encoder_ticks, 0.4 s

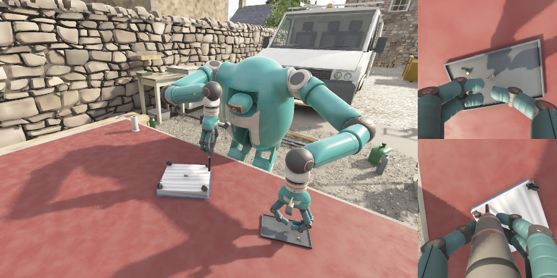R joints 89 26 -57 98 75 -105 75, 430 25 908, 2 -1 -100, 99 16 1, 24, tips 0 -21 145, 12 20 146, -12 20 146. L joints 54 66 -39 86 -111 88 -59, 504 404 785, 0 7 -100, 7 -99 -7, 8, tips 0 13 129, 12 -12 130, -12 -12 130. Torso joints 446. Base. Camera 1048 486 1312, -72 -55 -43, -61 79 2
3060,2346,1398,3157,2905,853,2903,24,0,-21,145,12,20,146,-12,20,146,2663,2800,1602,3032,788,3053,1377,8,0,13,129,12,-12,130,-12,-12,130,446,0,0,2048

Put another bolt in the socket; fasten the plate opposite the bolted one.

3055,2349,1396,3163,2900,857,2905,9,0,0,136,12,2,139,-12,4,140,2664,2800,1602,3032,788,3054,1376,8,0,13,129,12,-12,130,-12,-12,130,446,0,0,2048
